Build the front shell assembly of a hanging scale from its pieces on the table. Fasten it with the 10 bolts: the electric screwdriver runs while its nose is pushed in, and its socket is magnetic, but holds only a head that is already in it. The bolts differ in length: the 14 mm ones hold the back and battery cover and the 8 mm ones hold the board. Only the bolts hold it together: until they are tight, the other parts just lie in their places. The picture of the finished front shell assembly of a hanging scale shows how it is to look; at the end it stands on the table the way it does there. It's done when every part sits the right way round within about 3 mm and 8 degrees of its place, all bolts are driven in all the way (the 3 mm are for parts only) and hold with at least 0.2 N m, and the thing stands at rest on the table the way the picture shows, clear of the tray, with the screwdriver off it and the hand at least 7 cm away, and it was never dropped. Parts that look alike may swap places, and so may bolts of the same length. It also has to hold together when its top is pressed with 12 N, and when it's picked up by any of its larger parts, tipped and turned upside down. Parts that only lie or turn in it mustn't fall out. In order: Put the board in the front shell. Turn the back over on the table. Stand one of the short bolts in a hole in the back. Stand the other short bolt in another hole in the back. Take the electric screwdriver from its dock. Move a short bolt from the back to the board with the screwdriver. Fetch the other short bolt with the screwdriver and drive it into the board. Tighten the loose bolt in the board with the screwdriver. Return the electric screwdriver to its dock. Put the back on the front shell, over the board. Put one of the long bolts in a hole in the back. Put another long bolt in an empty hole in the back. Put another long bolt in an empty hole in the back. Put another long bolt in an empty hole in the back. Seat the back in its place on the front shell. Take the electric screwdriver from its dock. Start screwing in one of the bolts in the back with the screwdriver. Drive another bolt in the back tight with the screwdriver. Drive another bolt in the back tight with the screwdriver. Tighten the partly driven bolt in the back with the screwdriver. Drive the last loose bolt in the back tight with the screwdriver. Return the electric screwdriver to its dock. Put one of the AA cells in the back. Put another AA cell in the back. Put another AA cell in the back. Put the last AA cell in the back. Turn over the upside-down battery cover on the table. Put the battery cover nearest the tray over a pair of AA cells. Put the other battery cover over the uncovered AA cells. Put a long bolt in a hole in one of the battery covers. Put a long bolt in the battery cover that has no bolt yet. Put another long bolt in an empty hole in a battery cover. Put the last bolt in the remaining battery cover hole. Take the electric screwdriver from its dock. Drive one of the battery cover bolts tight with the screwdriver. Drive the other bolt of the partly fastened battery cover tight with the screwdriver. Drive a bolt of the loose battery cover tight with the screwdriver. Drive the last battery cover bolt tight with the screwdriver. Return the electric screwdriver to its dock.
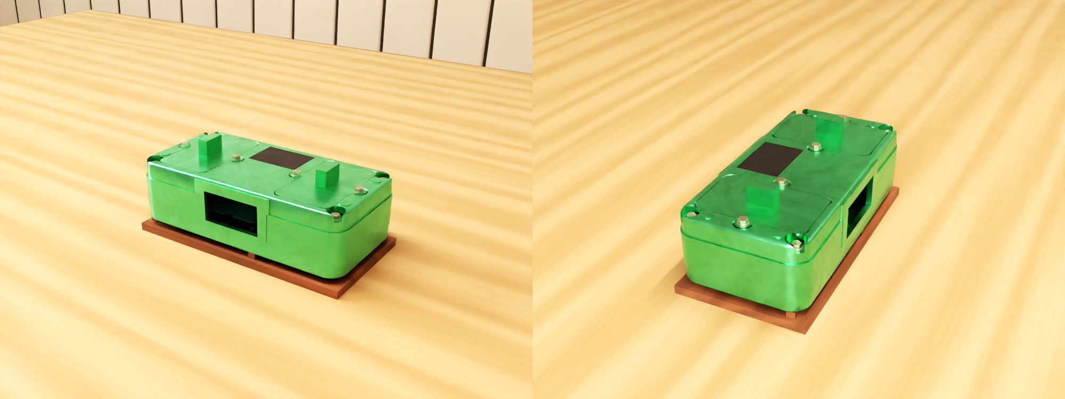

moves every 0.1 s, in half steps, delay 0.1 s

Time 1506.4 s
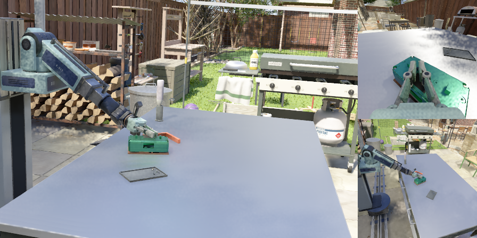C513 R479623690572517432433493426006e419600737

hold
R500504500
hold
hold
R501504498
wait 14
R500504500502500501514
R500504500502500501505
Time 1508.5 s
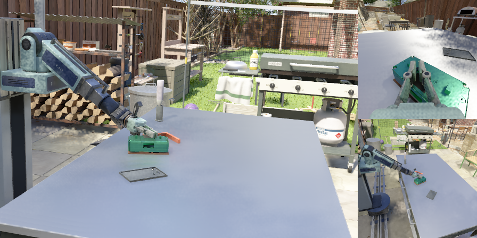C513 R479623690572516432433493426006e419601737

hold
hold
hold
hold
hold
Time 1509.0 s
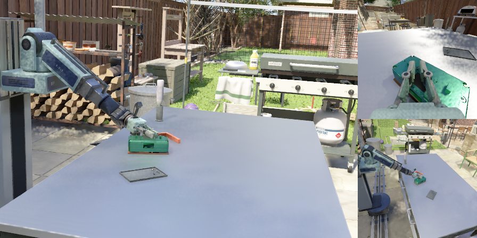C513 R479623690572517433433493426011e419601737

hold
hold
hold
hold
hold
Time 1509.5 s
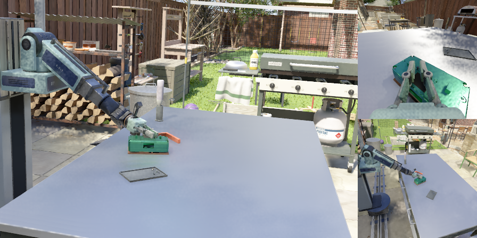C513 R479623690572517433433493426011e419601737

hold
hold
hold
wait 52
R501498498
R500490500
